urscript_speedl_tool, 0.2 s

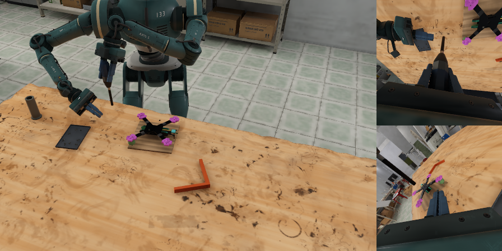R -379 809 1062, 79 25 -57, -61 44 -66, 2. L -319 627 1056, -26 89 -37, 83 1 -55, 34. Base. Camera 905, 0 63 77, 100 0 0

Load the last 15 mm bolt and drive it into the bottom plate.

speedl(in_tool([-0.024, -0.035, -0.072, 0.19, 0.43, -0.94]), a=5) # right
rq_move(255) # right
speedl(in_tool([-0.028, -0.114, 0.024, 0.00, 0.00, 0.00]), a=5) # left
rq_move(255) # left
set_base([0.000, 0.000, 0.00])
